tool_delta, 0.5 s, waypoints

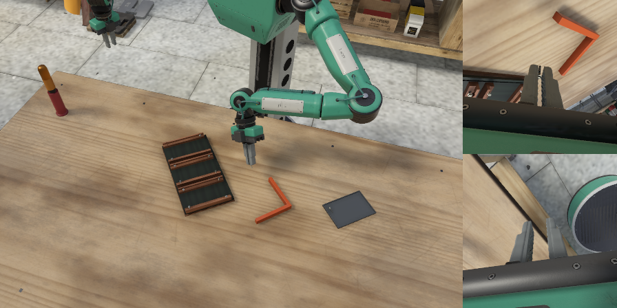R -495 962 1389, 0 100 0, 68 0 74, 18. L 70 1034 824, 14 81 -56, 66 -50 -56, 6. Base. Camera 1122, 0 77 64, 100 0 0

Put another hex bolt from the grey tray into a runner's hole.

R500500500 L464397450513502436498
